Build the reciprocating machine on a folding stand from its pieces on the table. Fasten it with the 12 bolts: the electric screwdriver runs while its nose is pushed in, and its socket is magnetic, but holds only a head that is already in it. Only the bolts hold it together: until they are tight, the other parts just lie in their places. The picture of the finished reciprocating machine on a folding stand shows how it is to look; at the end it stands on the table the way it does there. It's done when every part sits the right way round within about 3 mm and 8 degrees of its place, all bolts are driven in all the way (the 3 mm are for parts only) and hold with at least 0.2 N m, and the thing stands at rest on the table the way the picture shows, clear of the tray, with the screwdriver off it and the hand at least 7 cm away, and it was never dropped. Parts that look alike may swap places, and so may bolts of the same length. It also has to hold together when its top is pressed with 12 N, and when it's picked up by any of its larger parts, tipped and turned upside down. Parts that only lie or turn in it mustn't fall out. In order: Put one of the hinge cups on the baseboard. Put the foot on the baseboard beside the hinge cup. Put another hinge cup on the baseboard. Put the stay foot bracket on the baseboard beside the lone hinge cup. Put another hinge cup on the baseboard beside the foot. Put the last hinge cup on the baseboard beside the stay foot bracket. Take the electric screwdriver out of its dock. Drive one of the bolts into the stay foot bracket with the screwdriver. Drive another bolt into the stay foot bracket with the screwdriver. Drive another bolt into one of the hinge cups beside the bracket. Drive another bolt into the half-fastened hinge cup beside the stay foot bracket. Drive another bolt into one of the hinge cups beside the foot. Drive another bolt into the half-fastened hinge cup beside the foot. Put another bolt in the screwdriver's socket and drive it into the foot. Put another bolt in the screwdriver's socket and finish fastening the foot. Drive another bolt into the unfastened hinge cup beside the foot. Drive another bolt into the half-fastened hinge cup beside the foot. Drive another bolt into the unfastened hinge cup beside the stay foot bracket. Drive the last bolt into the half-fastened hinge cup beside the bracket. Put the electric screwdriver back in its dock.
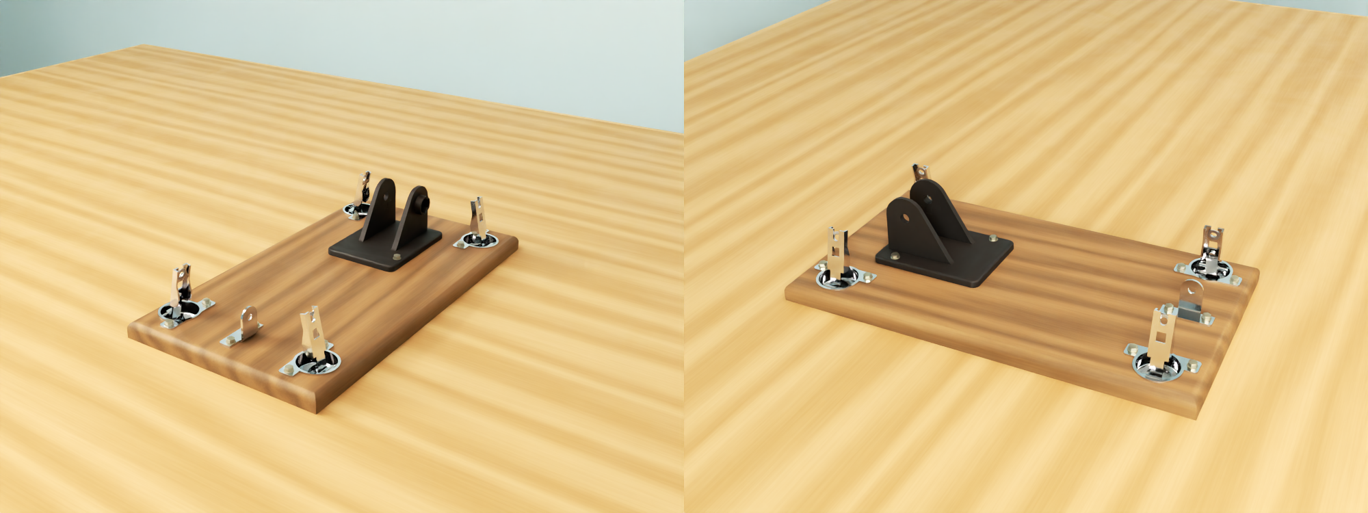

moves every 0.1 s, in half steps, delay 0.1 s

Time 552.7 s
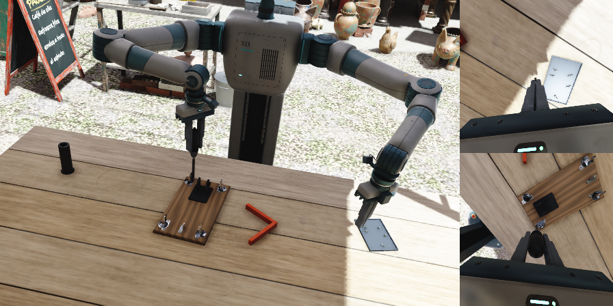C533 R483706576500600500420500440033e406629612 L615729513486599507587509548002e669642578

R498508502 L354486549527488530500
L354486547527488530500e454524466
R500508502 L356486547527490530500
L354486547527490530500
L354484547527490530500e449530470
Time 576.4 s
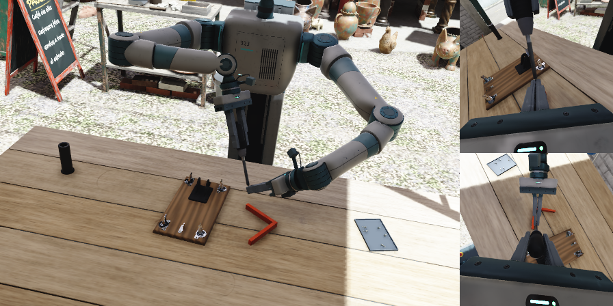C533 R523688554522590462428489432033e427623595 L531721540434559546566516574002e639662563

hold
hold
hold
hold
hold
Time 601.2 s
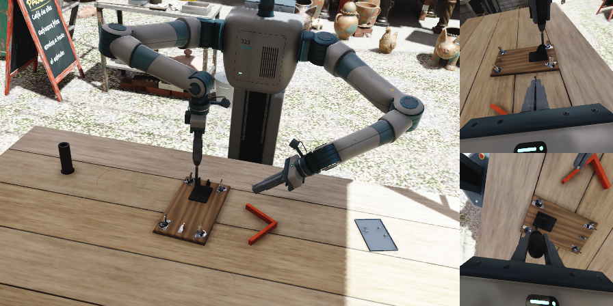C533 R486706563500600500498500400033e414622605 L534721541424563516521501598002e656656571

hold
hold
hold
R499508504
hold
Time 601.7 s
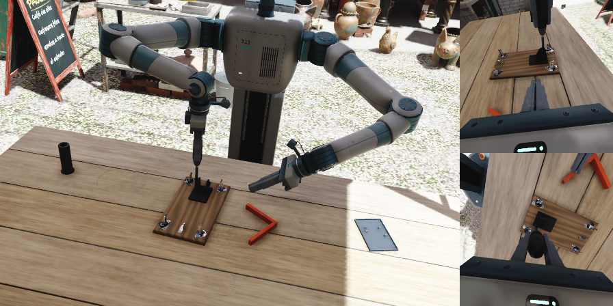C533 R486706562500600501498501400033e414622604 L533721541424562516521500598002e656657571

hold
hold
hold
hold
hold
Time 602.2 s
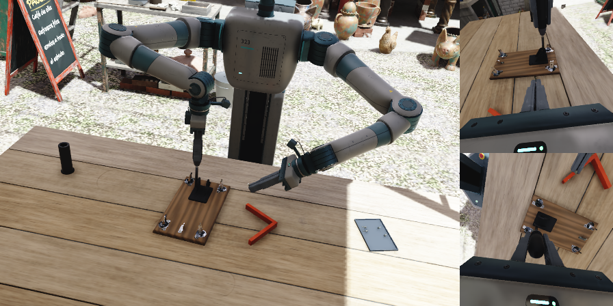C533 R486706563500600500498500400033e414623605 L533721541424562516521500598002e656657571

hold
hold
hold
hold
hold
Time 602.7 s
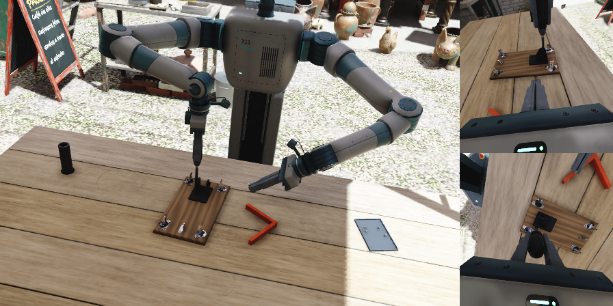C533 R486706563500600500498500400033e414623605 L533721541424562516521500598002e656657571

hold
hold
R499502504
R499496504
R499494504
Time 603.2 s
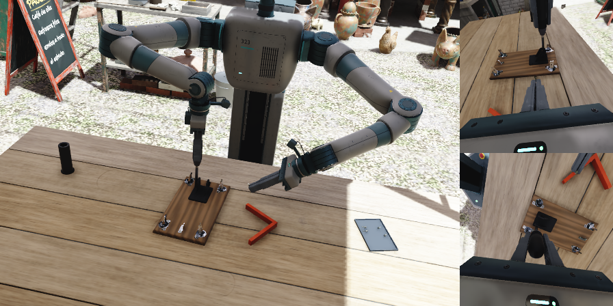C533 R486706563500600500499500400033e414622605 L533721541424562516521500598002e656657571

hold
hold
hold
hold
hold
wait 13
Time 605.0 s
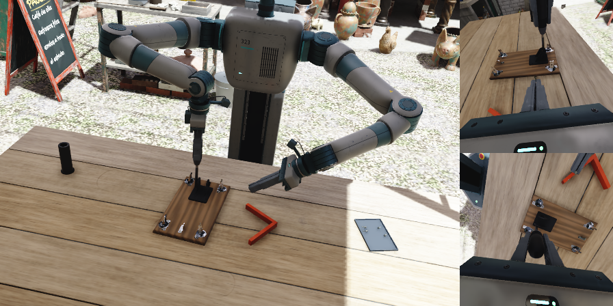C533 R486705563500600500498500400033e414622605 L533721541424562516521500598002e656657571

hold
hold
hold
hold
hold
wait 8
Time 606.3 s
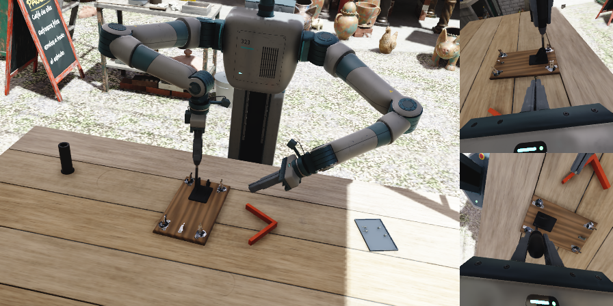C533 R486705563500600500498500400033e414622605 L533721541424562516521500598002e656657571

hold
hold
hold
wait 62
R498500502
R496498499505500497500
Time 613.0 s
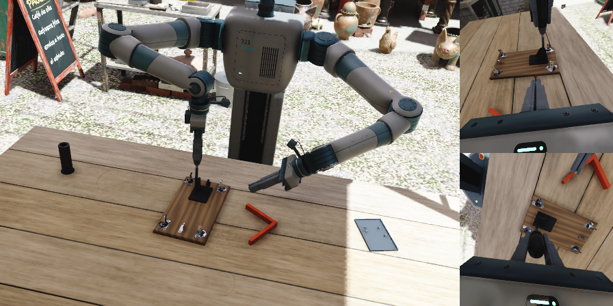C533 R486705563500600500498500400033e414622605 L533721541424562516521500598002e656657571

R491498492508500491500
R482500486513500486500
R476500479518500481500
R472502476521500478500
R470504474523500476500
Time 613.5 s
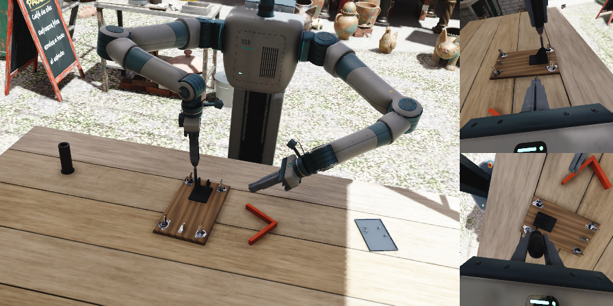C533 R483706560510599510498510401033e411626607 L532721541424562516521500598002e656657571

R470506474523500476500
R470506474523500476500
R472510474523500478500
R474510477523500478500
R478504479520500481500
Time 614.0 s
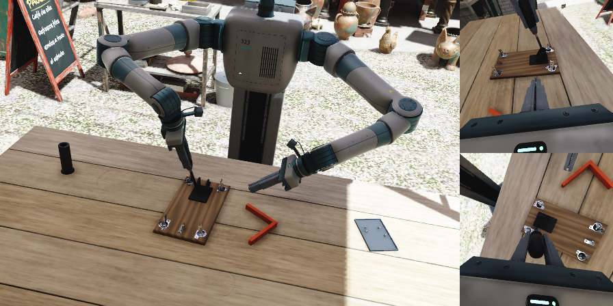C533 R477707554527592527502527404033e411634606 L532721541424562516521500598002e656657571

R479492482515500485500
R481468484510500490500
R485444483505502493500
R491424482499502496500
R501416484495504495500
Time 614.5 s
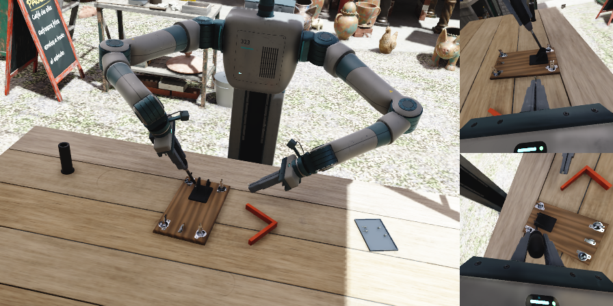C533 R474702550534588533503534406033e413634605 L532721541424562516521500598002e656657571

R527420487487508493500
R553432492482512490500
R577440493474514487500e484476517
R591446495471516484500
R599450495469518482500
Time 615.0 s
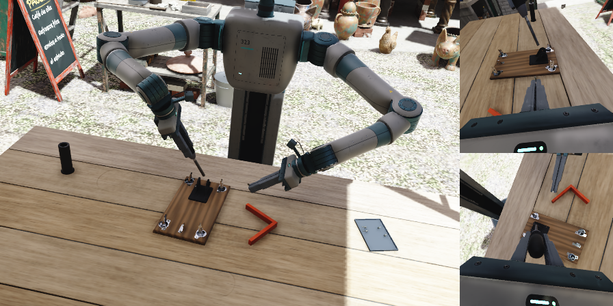C533 R484689548541589519498521402033e410629607 L532721541424562516521500598002e656657571

R603452496469518482500
R607460496469518482500
R607472496471516482500
R596494498474514485500e503504494
R580512497480512488500
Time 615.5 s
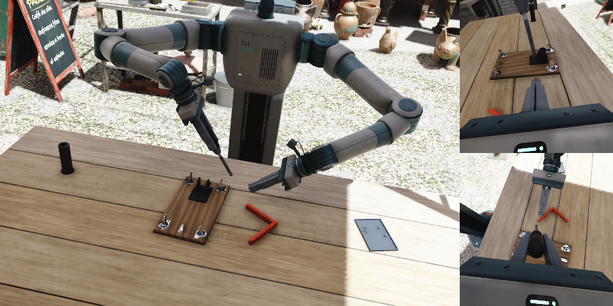C533 R504683546551586495488502401033e408627609 L533721541424562516521500598002e656657571

R557522499
R535526501
R516518499
R508508502
hold
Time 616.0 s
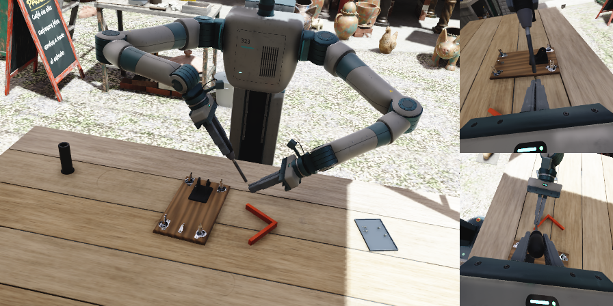C533 R511687545554584489485497401033e410629608 L532721541424562516521500598002e656656571

hold
L500496502
hold
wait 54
R500500502498500498500
R502502500
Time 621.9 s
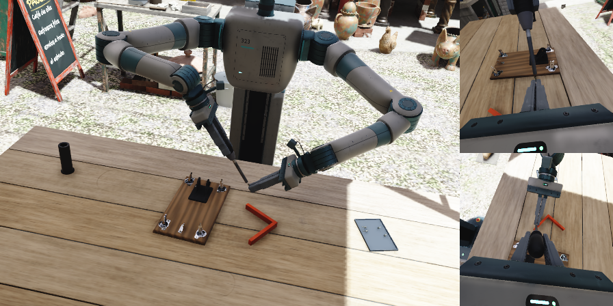C533 R511687546554584489485497401033e410629608 L532721541424562516521500598002e656656571

R504506501
R504506501
R506504501
hold
R506498501
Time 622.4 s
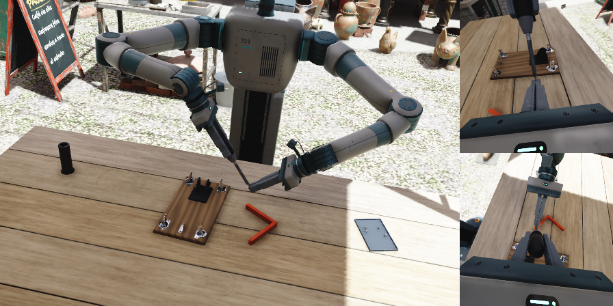C533 R512689545555583489485497401033e410631607 L532721541424562516521500598002e656656571

R506496501
R506494501
R506492501
R515488499500500508500
R525482497504500521500
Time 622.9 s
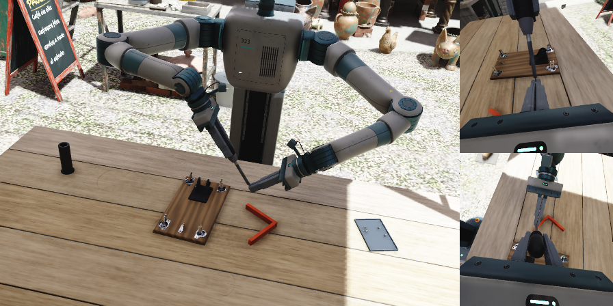C533 R513689545553584489484497401033e411630606 L533721541424562516520500598002e656656571

R527480497505500525500
hold
hold
hold
R498494502 L497498504
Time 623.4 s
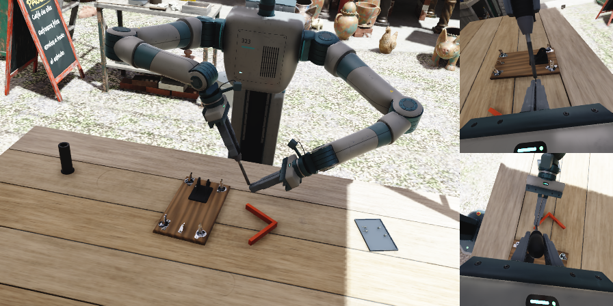C533 R517687544543590491485498401033e419623600 L533721541423562516521500598002e656656571

hold
hold
hold
hold
hold
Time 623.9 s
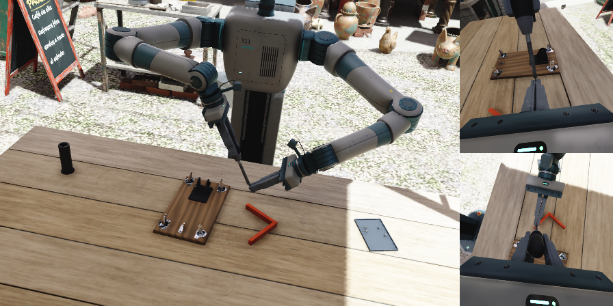C533 R517687544543590492485498401033e419623600 L533721541423562516520500598002e656656571

hold
R499494504
hold
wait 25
L500500502500500500514
L500500502500500500509
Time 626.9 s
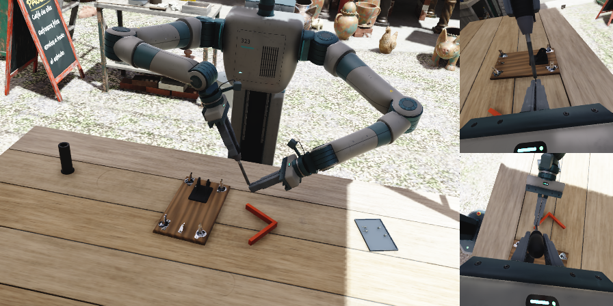C533 R517686544543590491485498401033e419623600 L533721541423562516521500598010e656656571

hold
L498498502
hold
L502498502
L504496501
R497494504 L518494500500498498500
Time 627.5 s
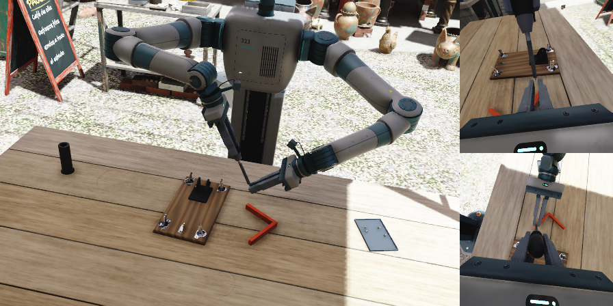C533 R517686544543590491485498401033e419623600 L533721541423562516521500598011e656657571

R493490503500500502500 L533492496501496494500
R481484502500500508500 L562496494505494487500
R467480504503500515500 L591502491508490479500
R450484505505500525500 L618508488512484470500
R438490506507500536500 L634514483515480464500e544446523
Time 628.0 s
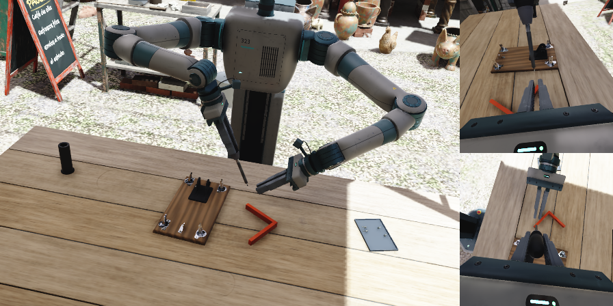C533 R514685544539592492485498401033e419620601 L543721540427567515517496599011e663652574

R431500507508500542500 L642514481516478460500
R429510507509500547500 L647516480516476458500
R434524505508500544500 L649516480514474458500
R444540505507500538500e541482477 L651518480512472458500
R458554506504500529500 L652516481510472457500e532460525
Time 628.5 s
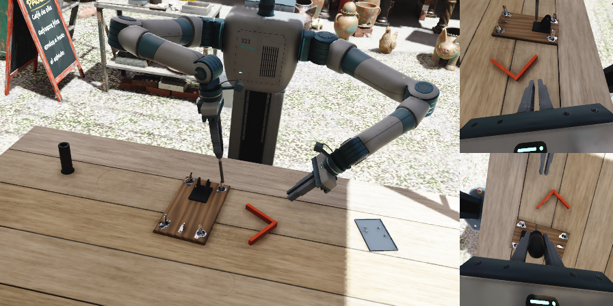C533 R501687545512599498485500401033e426612598 L571724536445582512498484599011e672642580

R471564504502500519500 L654512483510472457500
R481560504 L654510483508470459500
R487548506501500504500 L654510483506470458500
R493530505 L654512483504470458500e522474523
L654512483504468458500
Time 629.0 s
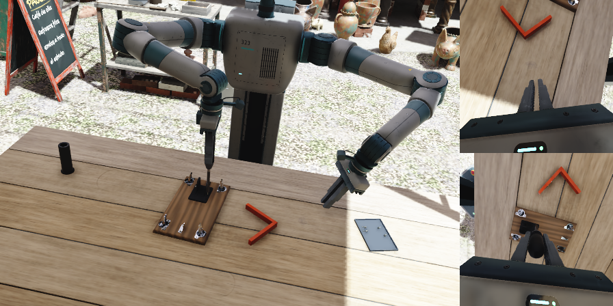C533 R496698546501600500485500401033e428616596 L601727531467594509473482595011e679636586

R497506504 L652512483502468460500
L652516481500468459500
L649518480497468461500e510490512
L642520481497470463500
L619526485496474467500
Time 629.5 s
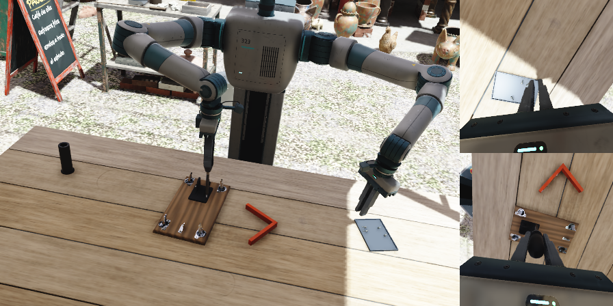C533 R496700546501600500485500401033e428616596 L631731527491599505450491586011e682633591

L589534491497480475500
L556534497497488483500
L529530499
L510520502
hold
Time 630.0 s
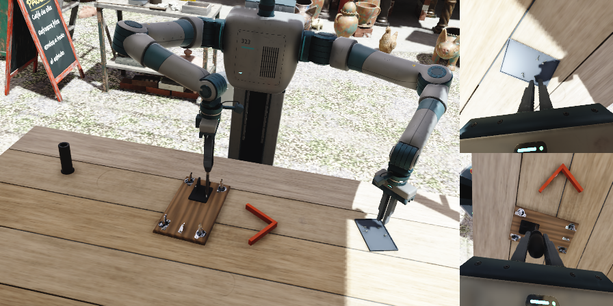C533 R496700546501600500485500401033e428616596 L646737525504600503440500580011e683635591

L500502502
hold
hold
hold
hold
hold
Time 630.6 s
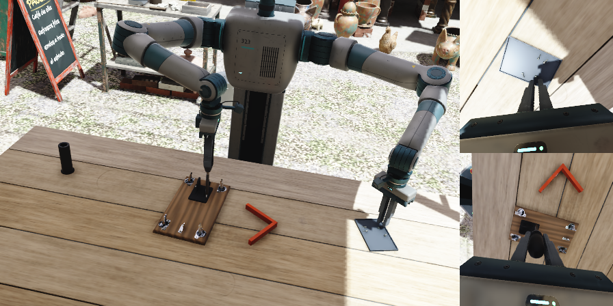C533 R496700546501600500485500401033e428616596 L646738525504600503440500580011e683635591

hold
hold
hold
hold
hold
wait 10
